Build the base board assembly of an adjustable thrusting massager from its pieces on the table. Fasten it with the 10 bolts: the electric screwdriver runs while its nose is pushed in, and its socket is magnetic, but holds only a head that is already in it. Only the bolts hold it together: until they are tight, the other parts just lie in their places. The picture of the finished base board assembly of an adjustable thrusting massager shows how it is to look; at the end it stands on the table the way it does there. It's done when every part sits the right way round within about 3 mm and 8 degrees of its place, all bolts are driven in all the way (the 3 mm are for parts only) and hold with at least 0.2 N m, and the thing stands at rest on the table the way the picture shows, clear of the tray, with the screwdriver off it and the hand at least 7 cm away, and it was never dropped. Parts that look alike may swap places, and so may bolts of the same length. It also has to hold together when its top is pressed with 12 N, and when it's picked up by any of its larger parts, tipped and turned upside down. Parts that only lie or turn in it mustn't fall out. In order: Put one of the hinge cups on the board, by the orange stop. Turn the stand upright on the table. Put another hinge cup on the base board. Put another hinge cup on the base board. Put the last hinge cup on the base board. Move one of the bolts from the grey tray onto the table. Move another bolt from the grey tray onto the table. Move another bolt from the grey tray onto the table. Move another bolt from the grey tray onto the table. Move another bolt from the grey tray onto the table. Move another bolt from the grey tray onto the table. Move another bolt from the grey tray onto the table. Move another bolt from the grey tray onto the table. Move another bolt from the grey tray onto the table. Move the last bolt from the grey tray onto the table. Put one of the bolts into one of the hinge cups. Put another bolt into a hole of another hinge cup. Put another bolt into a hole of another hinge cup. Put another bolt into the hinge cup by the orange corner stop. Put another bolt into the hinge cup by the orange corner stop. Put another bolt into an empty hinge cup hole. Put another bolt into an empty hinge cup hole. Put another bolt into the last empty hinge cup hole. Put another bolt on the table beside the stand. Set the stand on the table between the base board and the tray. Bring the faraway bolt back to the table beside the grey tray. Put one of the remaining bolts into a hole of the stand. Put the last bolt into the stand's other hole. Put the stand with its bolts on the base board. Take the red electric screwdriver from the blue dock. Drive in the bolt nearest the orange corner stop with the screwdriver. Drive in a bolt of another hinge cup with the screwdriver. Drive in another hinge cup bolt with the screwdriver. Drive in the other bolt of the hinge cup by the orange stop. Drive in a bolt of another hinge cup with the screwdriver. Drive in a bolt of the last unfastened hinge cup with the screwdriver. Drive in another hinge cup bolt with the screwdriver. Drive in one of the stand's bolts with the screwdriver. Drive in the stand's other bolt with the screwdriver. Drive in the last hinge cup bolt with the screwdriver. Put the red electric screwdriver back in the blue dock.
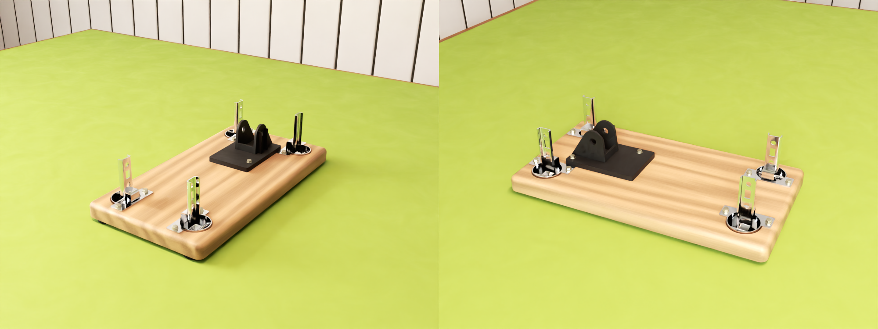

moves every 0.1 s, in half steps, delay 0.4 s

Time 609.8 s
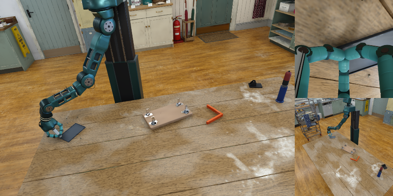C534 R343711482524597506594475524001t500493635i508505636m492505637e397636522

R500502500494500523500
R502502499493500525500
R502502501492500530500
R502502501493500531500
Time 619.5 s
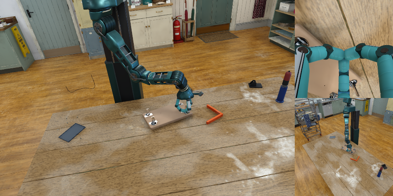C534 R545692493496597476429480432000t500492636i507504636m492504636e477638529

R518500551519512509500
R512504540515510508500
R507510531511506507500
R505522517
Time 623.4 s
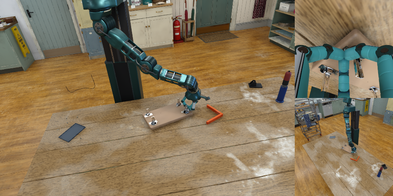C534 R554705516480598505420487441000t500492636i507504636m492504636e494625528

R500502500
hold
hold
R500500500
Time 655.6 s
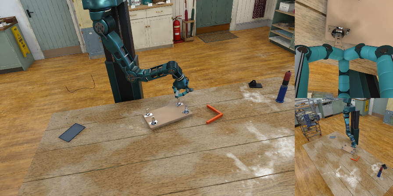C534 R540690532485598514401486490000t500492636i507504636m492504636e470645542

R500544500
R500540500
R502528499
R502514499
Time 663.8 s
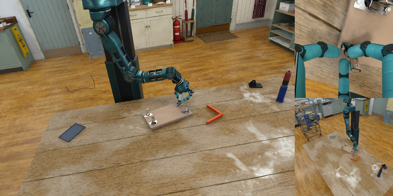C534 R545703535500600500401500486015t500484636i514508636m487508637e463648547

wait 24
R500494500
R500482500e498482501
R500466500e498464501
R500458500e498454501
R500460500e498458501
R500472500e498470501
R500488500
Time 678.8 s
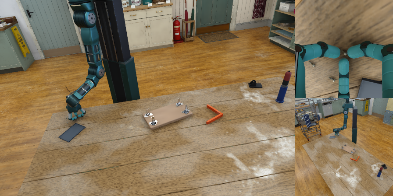C534 R357713529487597520554524419015t500484636i514508636m487508637e404642559

Rt500505500i496498500m504498500
hold
Rt500505500
Rt500505500i496498501m504498501
Ri496498501m504498501
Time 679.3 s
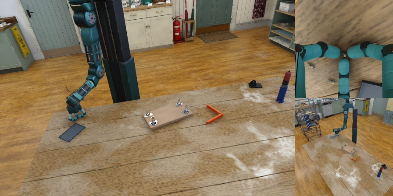C534 R357714529487597519554523419015t500484636i514508636m487508636e403642559

Rt500504500i496498500m504498500
Rt500504501i500500499m500500499
Rt500500499i497498497m503498497
Rt500501499i495497496m505497496
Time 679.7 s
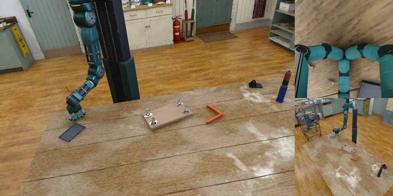C534 R357714529487597519554523419003t500491636i509505636m491505637e403642559

Rt500501498m506496496
Rt500502499i494496496
hold
hold
hold
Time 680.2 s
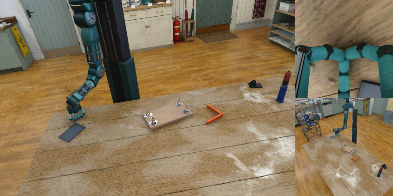C534 R357714529487597519554523419002t500493635i509505636m492505637e403642559

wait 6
R500498500t500501500i495497497m505497497
R500492500i496498497m504497497
R496486495501496498500
R493482485501488496500t500501500i497498498m503498498
R486486467500476487500
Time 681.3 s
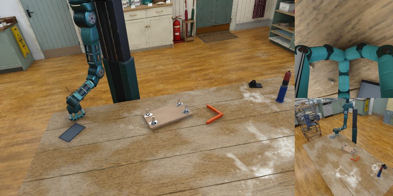C534 R357714529487597519554523419001t500493634i509505636m492505637e403642559

R480490448498464480500
R477492438497456478500t500501499
R476492434497454478500i498498498
R478492436496454478500m502498498
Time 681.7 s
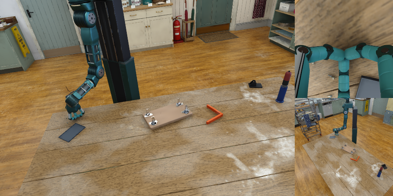C534 R356712528488597519557523421001t500493635i508505637m492504637e403642559

R478490436494454479500
R477490430491452478500
R473490425489450478500
R475492426487448477500
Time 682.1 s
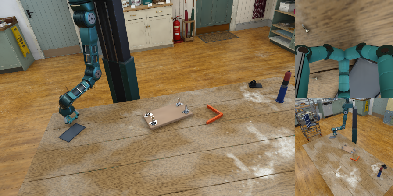C534 R352710515498599516581511443001t500493636i508505637m492504637e399641552

R476492428485448477500
R475492430483450480500
R476494436484454482500
R484498455488466487500i498498499
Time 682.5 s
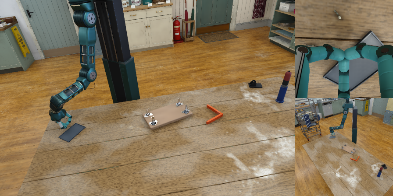C534 R347708499510599512597493475001t500493636i508505637m492504637e393638543

R490502474491480492500i499498499
R497506489i499498499m502498499
R499506498i499498499m501498499
R501504502498500501500i499498499m501498499
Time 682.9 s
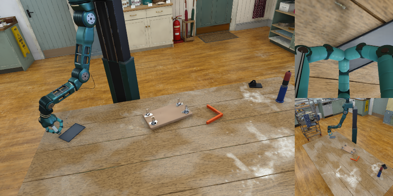C534 R342706484522597508596477514001t500493636i508505637m492504637e384633534

Ri499498499m501498499
Ri499498499m501498499
Ri499498499m501498499
Ri499498499m501498499
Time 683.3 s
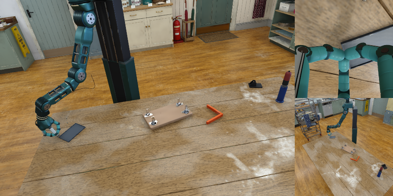C534 R341707480525597506594474524001t500493636i508505637m492504637e382631532

Ri499498499m501498499
R502500499i499498499m501498499
Ri499498499m501498499
R500500500i499498499m501498499
Ri499498499m501498499
Ri499498499m501498499
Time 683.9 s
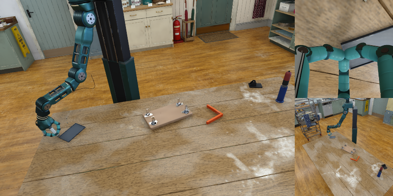C534 R341707480525597506594474524001t500493636i508505637m492504637e382632533

Ri499498499m501498499
Ri499498499m501498499
Ri499498499m501498499
Ri499498499m501498499
Ri499498499m501498499
Ri499498499m501498499
Ri499498499m501498499
Ri499498499m501498499
Ri499498499m501498499
Ri499498499m501498499
Ri499498499m501498499
Ri499498499m501498499
Ri499498499m501498499
Ri499498499m501498499
Ri499498499m501498499
Ri499498499m501498499
Ri499498499m501498499
R502502501i496498497m504498497
R509506502t500502499
R514510504i495497496m505497496
R514512504
R512512505
R512512505
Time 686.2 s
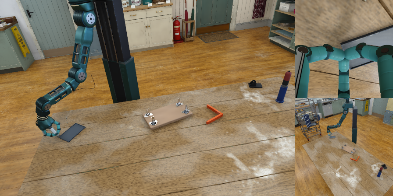C534 R341708481525597506594474524000t500493636i508505637m492504637e382632533

R510510505
R505508503
R502506499
R500506500
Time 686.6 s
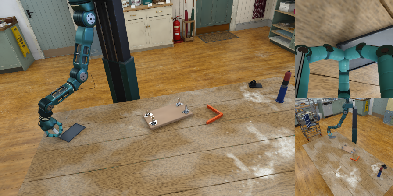C534 R344710481525597506594474524000t500493636i508505637m493504637e384633534

hold
R496502499
R496500499
R496498499
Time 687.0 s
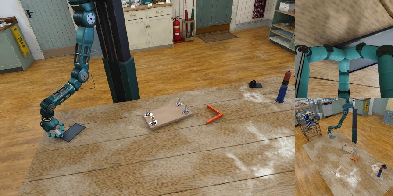C534 R345712482525597506594474524000t500493635i508505637m493504637e384633534

R496498499
R496496499
R496496499
R495496497501500502500
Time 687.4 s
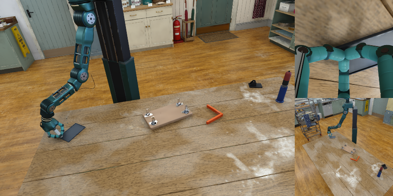C534 R345712482525597506594474524000t500493635i508505637m493504637e384633534

R495498497500500506500
R496498499498500513500
R496498501495500518500
R496500499494500521500
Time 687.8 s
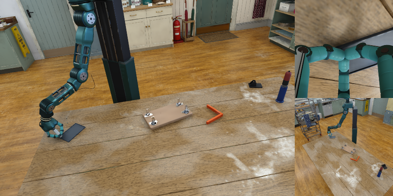C534 R344712482525597506594474524000t500493635i508505637m493504637e383633534

R498500499494500523500
R498500501494500523500
R498502501494500523500
R501502502494500527500
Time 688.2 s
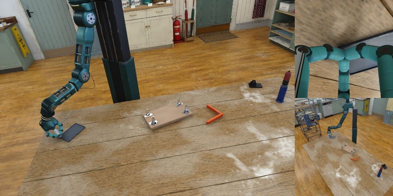C534 R343711481516599504595483524000t500492636i508505636m493504637e386634536

R502502501493500531500
R502504501491500532500
R502504499490500530500
R500504500492500530500
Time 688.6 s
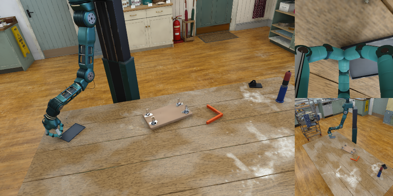C534 R342711481500600500597500525000t500492637i508505636m493504636e392637541

R500506500495500525500
R500506500498500513500
R501504502501500498500
R498504501505500482500
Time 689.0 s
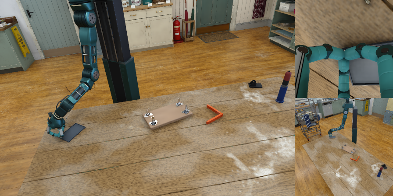C534 R342711481476597493594524524001t500492637i508505636m493504636e398640546

R496504501506500473500
R498504501508500470500
R498504501508500470500
R501504502508500470500
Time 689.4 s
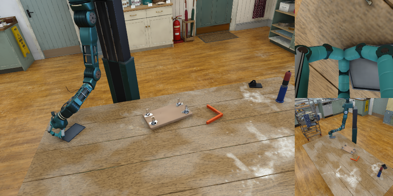C534 R341711481467594491591534524000t500492637i508505636m493504636e400640548

R501504502508500472500
R500504500508500472500
R500502500508500477500
R501500502504500486500
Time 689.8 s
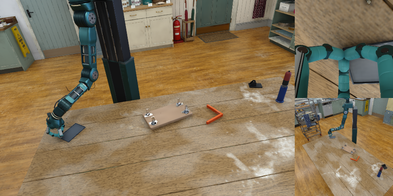C534 R341711481486599496596515525000t500492636i508505636m493504636e396639544

R502496501
R502492501
R499488498
R499488496
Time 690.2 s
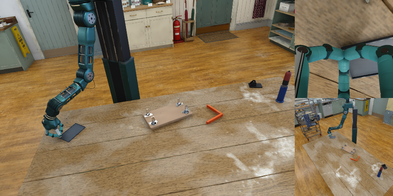C534 R342711481505600501597495525000t500492636i508505636m493504636e390636539

R497492490
R493496483
R493496483
hold
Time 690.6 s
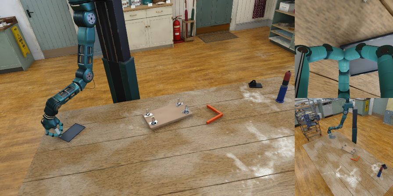C534 R342709481507600502597493525000t500492636i508505636m493504636e390636539

hold
hold
hold
hold
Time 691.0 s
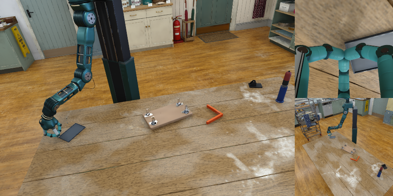C534 R341708478507600502597493525000t500492636i508505636m493504636e389635536

hold
hold
hold
R500500500
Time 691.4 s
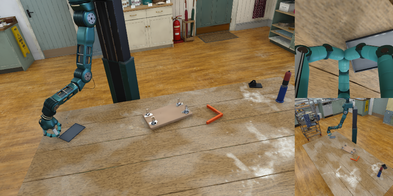C534 R341708478507600502597493525000t500492636i508505636m493504636e388635536

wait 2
R500498500i496498498m503498498
R502494499t500502498i497498498
R511492503
R523492506500498500500t500502499m502499498
R543492510499496498500i498499498
R560490513498494499500
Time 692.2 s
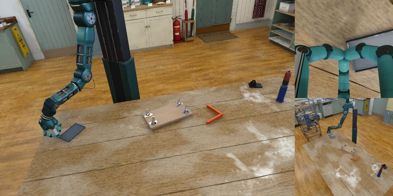C534 R341708478507600502597493525000t500492636i508505636m493504636e388635536

R572492516498494499500t500501499
R576494517499494496500m502499499
R578494516499494496500i498499499
R576494517499494496500
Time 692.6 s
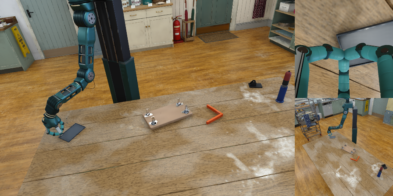C534 R348706480507600501596492527000t500492637i508505636m493504636e392637540

R576494517499494496500
R576492517499494496500
R576492517499494496500
R574492517499494496500
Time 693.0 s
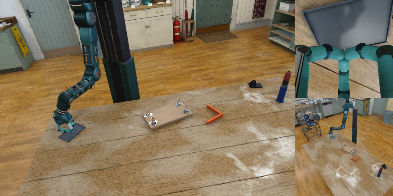C534 R365704483509600500595492532000t500492636i508505636m493504636e400641549

R574494515499494496500
R573494513499494496500
R574494515499494496500
R574492515497494497500
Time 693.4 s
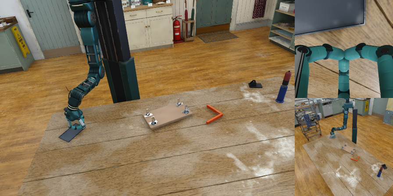C534 R381702487510599499593491536000t500492636i508505636m493504636e405642557

R574492515499494496500
R574492517499494496500
R576492517499494496500
R576494517499494496500
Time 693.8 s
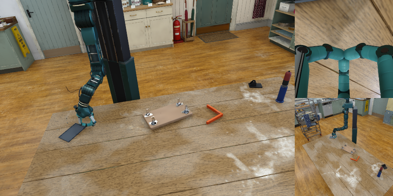C534 R398701490512599499591490540000t500492636i508505636m493504636e407642564

R577494519499494496500
R577492520499494496500
R577492519499494496500
R576492517499492496500
